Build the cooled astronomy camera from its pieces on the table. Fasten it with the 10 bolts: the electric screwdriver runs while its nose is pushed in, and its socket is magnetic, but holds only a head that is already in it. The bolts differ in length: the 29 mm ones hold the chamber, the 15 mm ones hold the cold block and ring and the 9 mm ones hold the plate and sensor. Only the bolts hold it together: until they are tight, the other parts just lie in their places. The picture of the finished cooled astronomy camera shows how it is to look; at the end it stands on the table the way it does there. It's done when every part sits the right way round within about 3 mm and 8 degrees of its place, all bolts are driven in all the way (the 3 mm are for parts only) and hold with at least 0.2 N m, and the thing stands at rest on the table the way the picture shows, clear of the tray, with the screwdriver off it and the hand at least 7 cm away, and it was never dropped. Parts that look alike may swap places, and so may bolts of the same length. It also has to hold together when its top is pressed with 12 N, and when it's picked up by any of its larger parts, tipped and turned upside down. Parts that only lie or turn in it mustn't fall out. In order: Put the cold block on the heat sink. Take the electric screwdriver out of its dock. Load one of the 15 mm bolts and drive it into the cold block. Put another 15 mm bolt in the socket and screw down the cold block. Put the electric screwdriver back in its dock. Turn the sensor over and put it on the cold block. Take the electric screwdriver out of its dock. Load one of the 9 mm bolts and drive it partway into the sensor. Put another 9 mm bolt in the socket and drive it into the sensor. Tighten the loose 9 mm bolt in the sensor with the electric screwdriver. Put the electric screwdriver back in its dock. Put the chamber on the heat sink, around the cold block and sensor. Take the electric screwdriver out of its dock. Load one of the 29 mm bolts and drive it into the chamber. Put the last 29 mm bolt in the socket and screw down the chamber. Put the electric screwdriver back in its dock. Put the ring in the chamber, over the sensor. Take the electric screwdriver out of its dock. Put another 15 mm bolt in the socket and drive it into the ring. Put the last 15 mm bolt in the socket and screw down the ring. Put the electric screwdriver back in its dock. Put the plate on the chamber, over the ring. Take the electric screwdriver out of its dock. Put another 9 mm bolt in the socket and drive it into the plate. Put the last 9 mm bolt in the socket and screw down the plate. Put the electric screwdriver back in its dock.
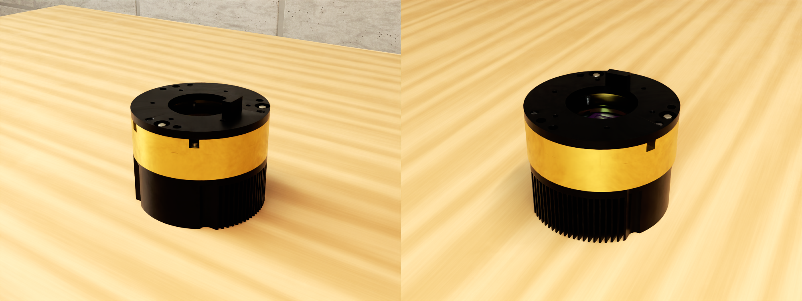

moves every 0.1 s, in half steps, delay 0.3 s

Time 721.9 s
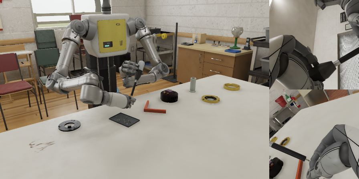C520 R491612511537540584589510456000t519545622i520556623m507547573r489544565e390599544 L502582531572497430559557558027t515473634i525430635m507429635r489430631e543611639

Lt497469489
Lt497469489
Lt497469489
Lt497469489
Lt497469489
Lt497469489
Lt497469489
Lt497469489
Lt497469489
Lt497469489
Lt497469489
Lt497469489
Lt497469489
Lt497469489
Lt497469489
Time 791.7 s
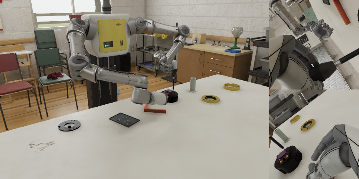C520 R532625546502543590599510492000t518539622i519562624m507547581r489544572e427572525 L560598597570512429571499570027t515472634i525430635m507429635r490429631e593551709

L496498499t498469489
Lt498469489
Lt498469489
Lt498469489
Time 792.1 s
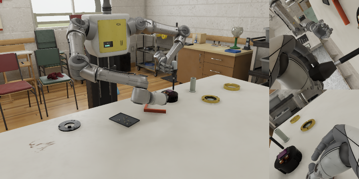C520 R532625546502543590599511492000t518539622i519562624m507547581r489544572e427572525 L560598597570512429571499570027t515472634i525430635m507429635r489429631e593552709

Lt498469489
Lt498469489
Lt498469489
Lt498469489
Lt498469489
Lt498469489
Lt498469489
Lt498469489
Lt498469489
Lt498469489
Lt498469489
Lt498469489
Lt498469489
Lt498469489
Lt498469489
Lt498469489
Lt498469489r501505498
Lt498469489
Lt498469489
Lt498469489
Lt498469489r500504499
Lt498469489
Lt498469489
Lt498469489
Lt498469489
Lt498469489
Lt498469489
Lt498469489
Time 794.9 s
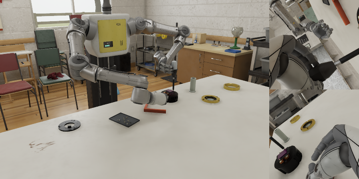C520 R532625546502543590599511492000t518539622i519562624m507547581r489544572e427572526 L560598597570512429571499570027t515472634i525430635m507429635r490429631e593552709

Lt498469489
Lt498469489
L498494502t498469489
L500492500t498469489
Lt498469489
Lt498469489
L496500501t498469489
Lt498469489
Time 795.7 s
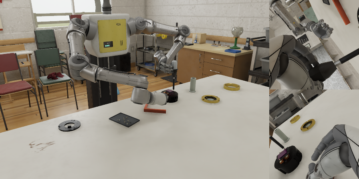C520 R532625546502543590599511492000t518539622i519562624m507547581r489544572e427572526 L560598597569512429572499570027t515472634i525430635m507429635r490429631e593551709

L498502502t498469489
Lt498469489
Lt498469489
Lt498469489
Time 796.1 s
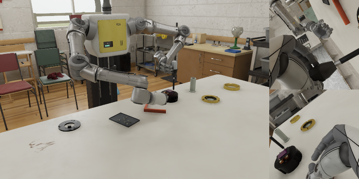C520 R532625546502543590599511492000t518539622i519562624m507547581r489544572e427572526 L560598597570512429571499570027t515472634i525430635m507429635r490429631e593552709

Lt498469489
Lt498469489
Lt498469489
Lt498469489
Lt498469489
Lt498469489
Lt498469489
Lt498469489
Lt498469489
Lt498469489
Lt498469489
Lt498469489
Lt498469489
Lt498469489
Lt498469489
Lt498469489
Lt498469489
Lt498469489
Lt498469489
Lt498469489
Lt498469489
Lt498469489
Lt498469489
Lt498469489
Lt498469489
Lt498469489
Lt498469489r499504499
Lt498469489
Lt498469489
Lt498469489
Lt498469489
Lt498469489r500505499
L498500500t498469489
L496502499t498469489
L496504501t498469489m499509497
L496506499t498469489
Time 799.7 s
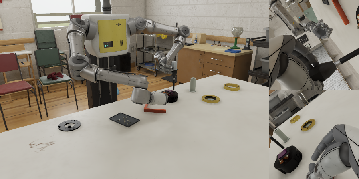C520 R532625546502543590599511492000t518539622i519562624m507547581r489544572e427572526 L561599597570512429571499570027t515472634i525430635m507429635r489429631e593552709

L496506499t498469489
L498506500500500500500t498469489
Lt498469489
Lt498469489
